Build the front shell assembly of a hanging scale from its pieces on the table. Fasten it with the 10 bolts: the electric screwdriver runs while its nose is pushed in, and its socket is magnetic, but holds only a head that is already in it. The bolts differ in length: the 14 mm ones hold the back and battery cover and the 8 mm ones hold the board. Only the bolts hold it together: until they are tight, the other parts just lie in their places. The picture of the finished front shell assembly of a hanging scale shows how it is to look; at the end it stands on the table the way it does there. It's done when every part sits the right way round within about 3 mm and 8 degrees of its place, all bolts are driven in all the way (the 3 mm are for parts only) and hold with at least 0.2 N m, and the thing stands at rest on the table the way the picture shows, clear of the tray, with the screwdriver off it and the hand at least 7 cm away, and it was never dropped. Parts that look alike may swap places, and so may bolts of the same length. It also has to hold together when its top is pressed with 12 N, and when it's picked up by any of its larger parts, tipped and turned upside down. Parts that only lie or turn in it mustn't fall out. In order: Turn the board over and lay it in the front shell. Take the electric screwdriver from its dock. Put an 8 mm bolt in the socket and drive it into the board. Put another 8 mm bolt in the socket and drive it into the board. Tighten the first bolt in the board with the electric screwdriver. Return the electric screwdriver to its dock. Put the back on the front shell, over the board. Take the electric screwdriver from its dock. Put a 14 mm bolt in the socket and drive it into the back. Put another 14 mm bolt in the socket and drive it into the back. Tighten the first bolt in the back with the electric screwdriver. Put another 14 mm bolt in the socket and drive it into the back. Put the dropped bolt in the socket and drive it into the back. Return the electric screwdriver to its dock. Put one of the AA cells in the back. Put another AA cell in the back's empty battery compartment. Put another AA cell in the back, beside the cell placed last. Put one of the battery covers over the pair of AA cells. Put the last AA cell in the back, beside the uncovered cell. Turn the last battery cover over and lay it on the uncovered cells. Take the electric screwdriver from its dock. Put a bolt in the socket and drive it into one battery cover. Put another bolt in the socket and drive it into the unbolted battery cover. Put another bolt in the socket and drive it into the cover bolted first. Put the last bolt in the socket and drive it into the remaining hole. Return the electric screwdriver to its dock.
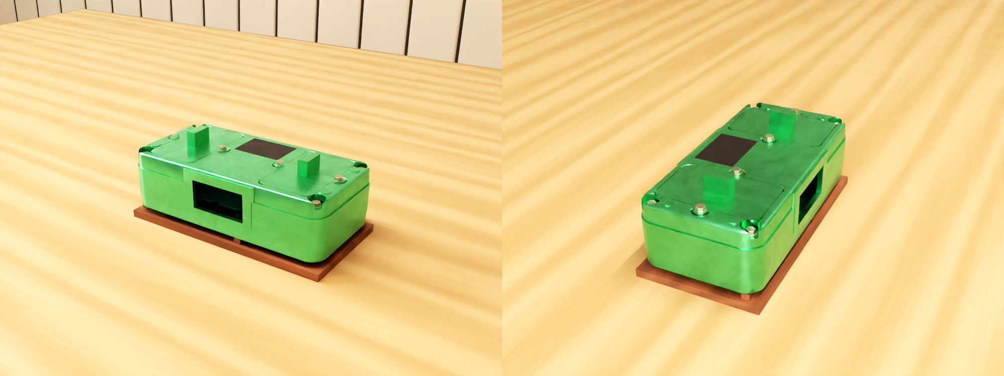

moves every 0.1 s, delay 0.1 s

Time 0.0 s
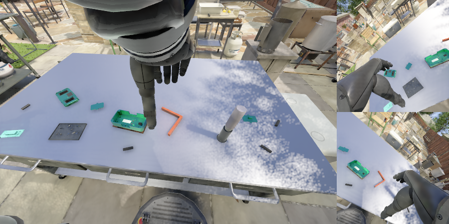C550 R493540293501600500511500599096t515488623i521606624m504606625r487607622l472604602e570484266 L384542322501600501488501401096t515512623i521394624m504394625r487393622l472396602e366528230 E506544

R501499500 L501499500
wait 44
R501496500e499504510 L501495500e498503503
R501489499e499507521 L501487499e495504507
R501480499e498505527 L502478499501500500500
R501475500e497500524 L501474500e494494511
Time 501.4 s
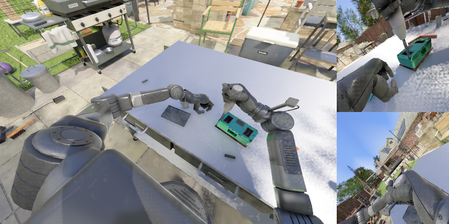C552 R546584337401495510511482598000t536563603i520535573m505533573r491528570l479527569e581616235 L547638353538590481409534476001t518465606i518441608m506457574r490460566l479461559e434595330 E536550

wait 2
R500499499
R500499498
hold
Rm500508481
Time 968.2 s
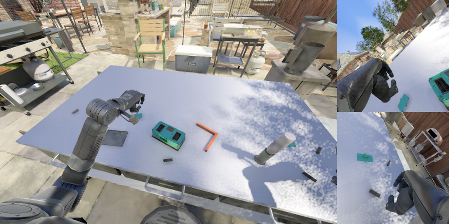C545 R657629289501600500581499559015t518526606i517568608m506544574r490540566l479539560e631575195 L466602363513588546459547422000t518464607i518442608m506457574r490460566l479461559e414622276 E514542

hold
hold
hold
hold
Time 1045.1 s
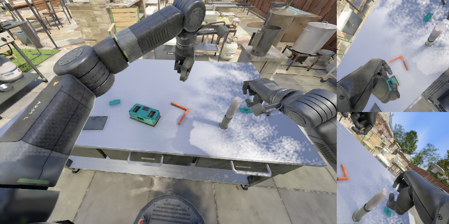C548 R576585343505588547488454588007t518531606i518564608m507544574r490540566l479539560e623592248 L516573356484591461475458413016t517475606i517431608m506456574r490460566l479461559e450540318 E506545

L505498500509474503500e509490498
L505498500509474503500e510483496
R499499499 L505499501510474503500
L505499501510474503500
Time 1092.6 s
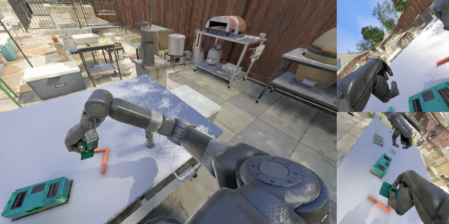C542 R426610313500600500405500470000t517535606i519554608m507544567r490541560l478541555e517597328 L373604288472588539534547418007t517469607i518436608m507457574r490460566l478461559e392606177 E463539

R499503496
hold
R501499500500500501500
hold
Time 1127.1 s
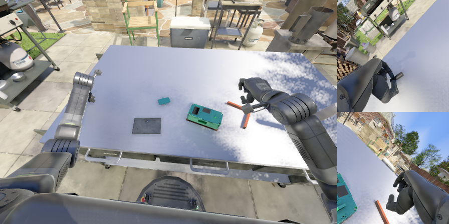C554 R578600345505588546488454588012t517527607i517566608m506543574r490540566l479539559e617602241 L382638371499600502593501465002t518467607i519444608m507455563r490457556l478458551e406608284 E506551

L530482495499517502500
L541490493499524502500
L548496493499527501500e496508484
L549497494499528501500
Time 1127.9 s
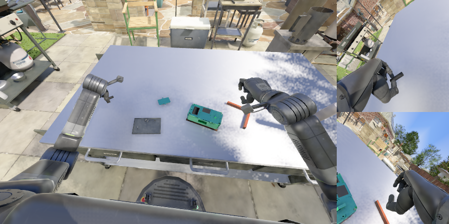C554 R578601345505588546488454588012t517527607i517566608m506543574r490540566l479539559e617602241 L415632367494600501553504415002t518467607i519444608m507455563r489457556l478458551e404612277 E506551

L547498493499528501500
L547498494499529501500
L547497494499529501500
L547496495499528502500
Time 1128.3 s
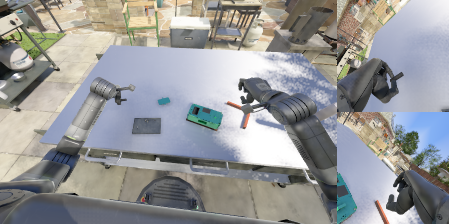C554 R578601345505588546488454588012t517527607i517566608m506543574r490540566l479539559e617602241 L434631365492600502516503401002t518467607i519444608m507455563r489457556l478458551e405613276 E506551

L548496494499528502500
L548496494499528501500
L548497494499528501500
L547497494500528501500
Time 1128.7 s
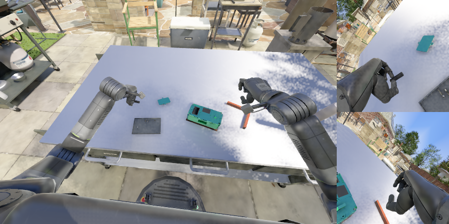C554 R578601345505588546488454588012t517527607i517566608m506543574r490540566l479539559e617602241 L452630362490599503482501402002t518467607i519444608m507455563r489457556l478458551e407612279 E506551

L546497494501528501500
L547497494502528500500
L547497493502528500500
L547497492502528500500
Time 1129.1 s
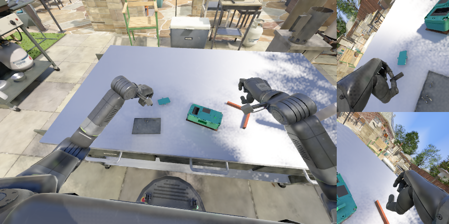C554 R578601345505588546488454588012t517527607i517566608m506543574r490540566l479539559e616602241 L473629360491599509441502419002t518467607i519444608m507455563r489457556l478458551e411611284 E506551

L547497492502528500500
L547498493502528500500
L546498494502528500500
L546497494502528500500
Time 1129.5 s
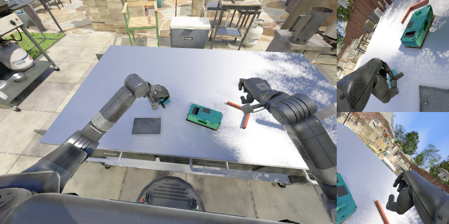C554 R578601345505588546488454588012t517527607i517566608m506543574r490540566l479539559e616602241 L490629357494599513417502444002t518467607i519444608m507455563r489457556l478458551e418609290 E506551

L546495494502528500500
L546495494502528500500
L546496494502528501500
L546497493502528501500
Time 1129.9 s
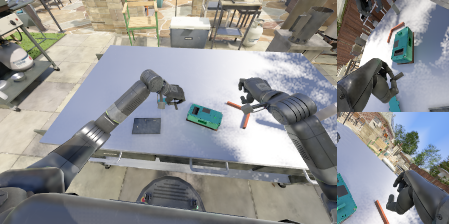C554 R578601345505588546488454588012t517527607i517566608m506543574r490540566l479539559e616602241 L512628354499598518401502485002t518467607i519444608m507455563r489457556l478458551e428606298 E506551

L546498493502528500500
L543498494502527500500
L539497495502524500500
L533496495502520500500
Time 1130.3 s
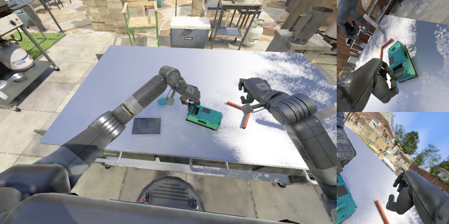C554 R578601345505588546488455588012t517527607i517566608m506543574r490540566l479539559e616602241 L528628352504598519402501519002t518467607i519444608m507455563r489457556l478458551e443600304 E506551

L524497495501515500500
L515497497501510500500
L507498498
hold
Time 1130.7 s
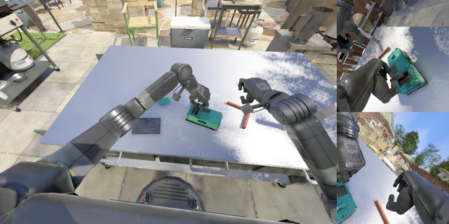C554 R578601345505588546488454588012t517527607i517566608m506543574r490540566l479539559e616602241 L539627350508598519409500541002t518466607i519444608m507455563r489457556l478458551e454594307 E506551

L499499499500500499500
Lt500491495
hold
hold
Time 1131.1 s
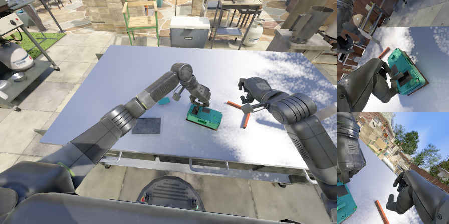C554 R578601345505588546488454588012t517527607i517566608m506543574r490540566l479539559e616602241 L539627350509598519409500542002t518467607i519444608m507455563r489457556l478458551e455594307 E506551

hold
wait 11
L500501499499500501500
L500506498498499501500
L501510497498499501500
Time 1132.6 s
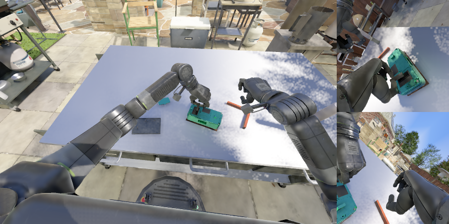C554 R578601345505588546488454588012t517527607i517566608m506543574r490540566l479539559e616602241 L540627350508598518409500542002t518467607i519444608m507455563r489457556l478458551e455594307 E506551

L500512497
L499509497499500500500
L498506497
L498503497499500500500
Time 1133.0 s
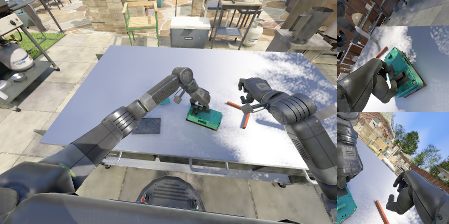C554 R578601345505588546488454588012t517527607i517566608m506543574r490540566l479539559e616602241 L540631349508598516409500541002t518466607i519444608m507455563r489457556l478458551e456595306 E506551

L498502496
L499501497497500502500
L500502499494500503500e507491505
L500502500493500503500
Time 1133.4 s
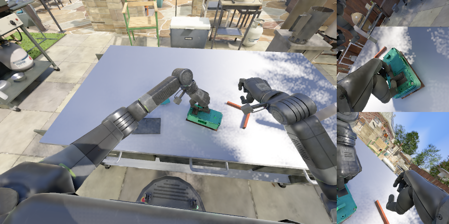C554 R578601345505588546488454588012t517527607i517566608m506543574r490540566l479539559e616602241 L539633348507599514409500541002t517466607i519444608m507455563r489457556l478458551e456596306 E506551

L500502499494500503500e507488506
L499502499496500502500
L499501499498500501500i502510495
Lt500490494
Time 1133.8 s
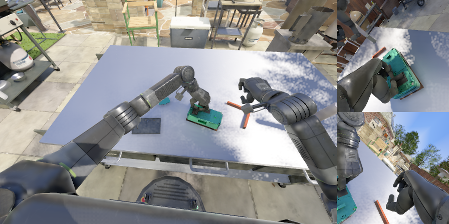C554 R578600345505588546488454588012t517527607i517566608m506543574r490540566l479539559e616602241 L540633348503600506409500541002t517467607i519445608m507455563r489457556l478458551e459591308 E506551

hold
hold
hold
Lt500492495i500509495
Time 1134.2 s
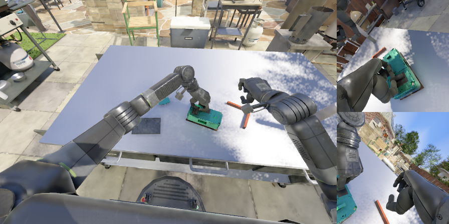C554 R578601345505588546488455588012t517527607i517566608m506543574r490540566l479539559e616602241 L540633348503600505409500541001t517466607i520445608m507455563r489457556l478458551e459591308 E506551

Lt500496498i500504498
L499500499t501500500i501500500e498497502
L499500500t501501500i501499500
Lt500502500i500498500
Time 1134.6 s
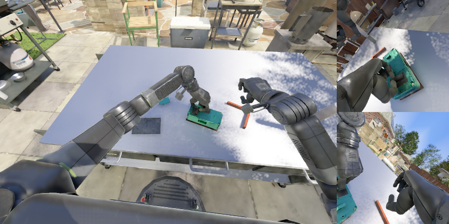C554 R578600345505588546488454588012t517527607i517566608m506543574r490540566l479539559e616602241 L540633348503600505409500541002t517466607i519444608m507455563r489457556l478458551e459590309 E506551

Lt500503500i500497500
Lt500505500i500495501
Lt500503500i499492501m500501505r500502504l501502503
Lt500500499i498492501m500501506r500501503l500501503
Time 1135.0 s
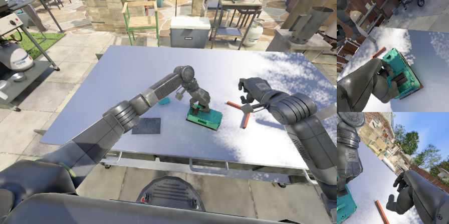C554 R578600345505588546488454588012t517527607i517566608m506543574r490540566l479539559e616602241 L539633348503600505409500541008t517471607i520441608m507455563r489457556l478458551e458590309 E506551

Lt500498500i498493500m500500507r500502507l501502505
Li498496500m499500506r500500504l500501503
Lm499500505r500500504
L499495499r500500502l500500502
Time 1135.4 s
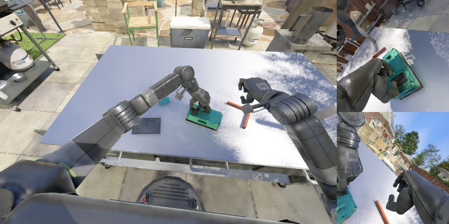C554 R578601345505588546488454588012t517527607i517566608m506543574r490540566l479539559e616602241 L539633348503600505409500541010t517470607i518435607m506456571r490459562l479460556e458590309 E506551

L499490499r500500502e497493504
L499481500i500502500r500500502
L499474499i500503500m500500501l500500502e495485509
L500475498r500501501
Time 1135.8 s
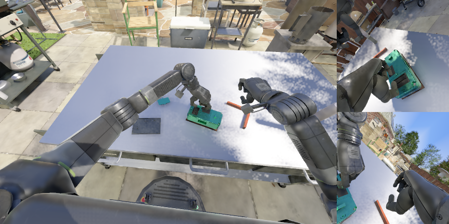C554 R578601345505588546488454588012t517527607i517566608m506543574r490540566l479539559e616602241 L539629348503600505409500541009t517470607i517434608m506456574r490459565l478460558e457588310 E506551

L499481499i500502500l501500501
L499489499
hold
hold
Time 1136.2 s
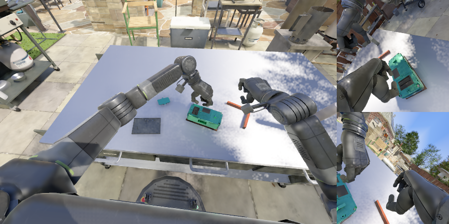C554 R578601345505588546488454588012t517527607i517566608m506543574r490540566l479539559e616602241 L540622348503600506409500541008t517469607i518436608m506457574r490460566l479461560e456584312 E506551

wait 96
Lt500502500i500498500
L497499500500498500500t499508500i499493500
L495499501500496500500t499513501i498488499
L491500503500491500500t499512502i498487501
L488500504499486500500t499509501
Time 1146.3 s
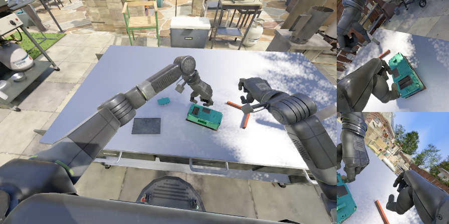C554 R578601345505588546488454588012t517527607i517566608m506543574r490540566l479539559e616602241 L539622348502600505408500538019t517477607i517429608m506456574r490460566l479461559e455585312 E506551

L484501506499480499500
L481501508499476499500
R498498499 L479502509499473500500
L479501510499472500500
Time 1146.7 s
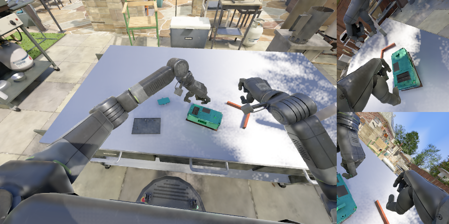C554 R578600345505588546488454588012t517527607i517566608m506543574r490540566l479539559e616602241 L533623351502600505401501514032t516485608i515421609m506456574r490460566l479461559e446589311 E506551

L479502510500471500500
L478502509500471500500
R499499499 L478503508499472500500
L477503509499472499500
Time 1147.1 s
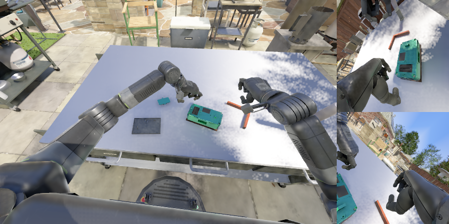C554 R578600345505588546488454588012t517527607i517566608m506543574r490540566l479539559e616602241 L526624355500600505402501479032t516486608i515421609m506456574r490460566l479461559e437592309 E506551

L477503510499471500500
R498499499 L478503510499471500500
R497498499 L477503510499471500500
L476502509500472499500e491505495
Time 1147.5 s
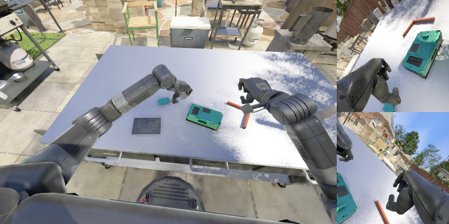C554 R578600345505588546488454588012t517527607i517566608m506543574r490540566l479539559e616602241 L517626360499600503421501438032t516486608i515421609m506456574r490460566l479461559e431596306 E506551

R497498498 L476501509500472499500
L477501509500471499500
L478502509500471499500
R498498499 L478503509500472500500
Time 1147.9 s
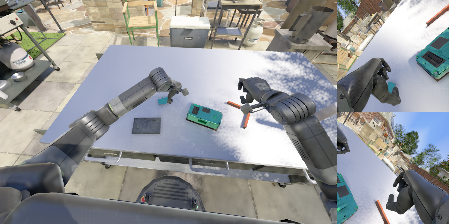C554 R577600344505588546488455588012t517527607i517566608m506543574r490540566l479539559e616603241 L509627364499600502447501415032t516486608i515421609m506456574r490460566l479461559e429598304 E506551

L479503509500472500500
L479502509500472500500
L478503508500471499500
L478503508500473499500
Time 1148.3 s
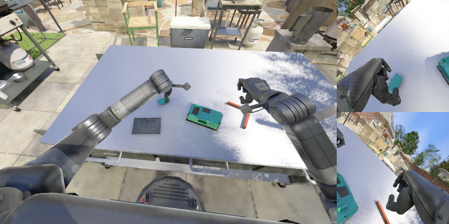C554 R577600344505588546488455588012t517527607i517566608m506543574r490540566l479539559e616603241 L499628369500600502489502401032t516486608i515421609m506456574r490460566l479461559e431601302 E506551

L480502507500476500500
L483501507500480500500e506498503
L489501504500486500500
L493500502500491500500
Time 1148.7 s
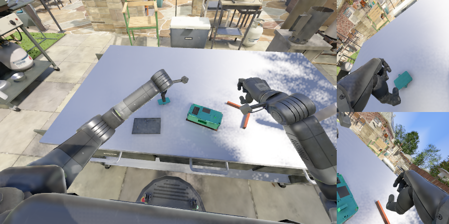C554 R577600344505588546488454588012t517527607i517566608m506543574r490540566l479539559e616603241 L491629372500600502523501403032t516486608i515421609m506456574r490460566l479461559e433602302 E506551

L496499500
R499498499501500500500 L498499500500498500500
hold
hold
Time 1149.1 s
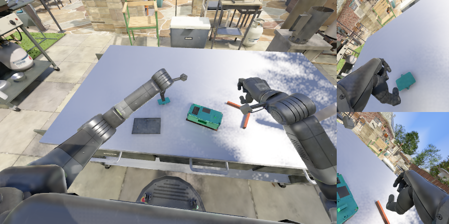C554 R577600344505588546488454588012t517527607i517566608m506543574r490540566l479539559e616603241 L489629373500600501531501405032t516486608i515421609m506456574r490460566l479461559e434601302 E506551

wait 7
L498501499
L498506499
L498513498
L499522499
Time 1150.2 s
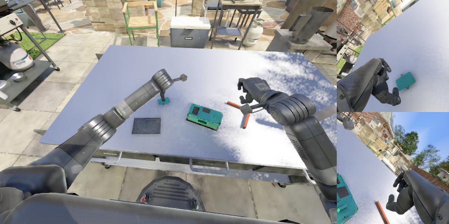C554 R577600344505588547488454588012t517527607i517566608m506543574r490540566l479539559e616603241 L489631373500600501532501405032t516486608i515421609m506456574r490460566l479461559e434602302 E506551

L500527500
L500525500
L499519499
L498514499
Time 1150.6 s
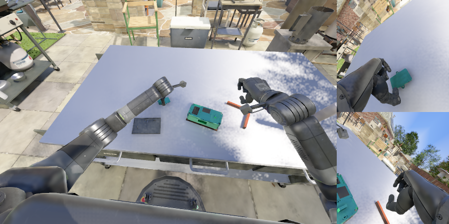C554 R577600344505588547488454588012t517527607i517566608m506543574r490540566l479539559e616603241 L489640373500600501532501405032t516486608i515421609m506456574r490460566l479461559e435605300 E506551

L498510499
L499504499
L499501499
L499499499
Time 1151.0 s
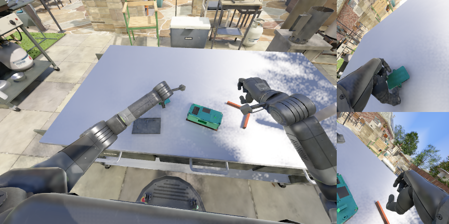C554 R577600344505588547488454588012t517527607i517566608m506543574r490540566l479539559e616603241 L489645373500600501532501405032t516486608i515421609m506456574r490460566l479461559e435606298 E506551

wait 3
Lt501495498i501505498
hold
hold
Lt500495500i500505500
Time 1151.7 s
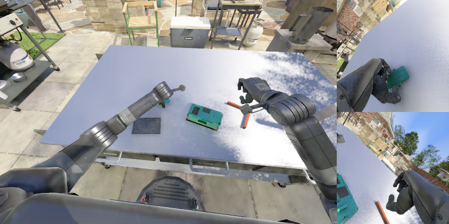C554 R577600344505588547488454588012t517527607i517566608m506543574r490540566l479539559e616603241 L489645373500600501532501405026t516481606i516425607m506456574r490460566l479461559e435606298 E506551

Li500505500
Lt500500501i500502500
Lt500499499i500502499m500500499
Lt500498499i500503499m500500497r500500498l500500498
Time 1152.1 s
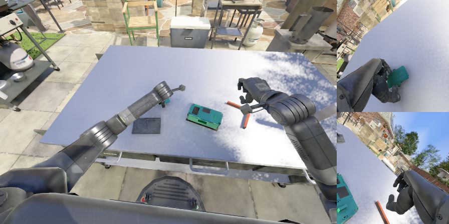C554 R577600344505588547488454588012t517527607i517566608m506543574r490540566l479539559e616603241 L489645373500600502532501405024t516480607i516427608m506456574r490460566l479461559e435606298 E506551

Lt500497499i500504499r500500497
Lt501496499i501505499m500500497l500500497
Lm500500497r500500497
Lr500499498l500499498
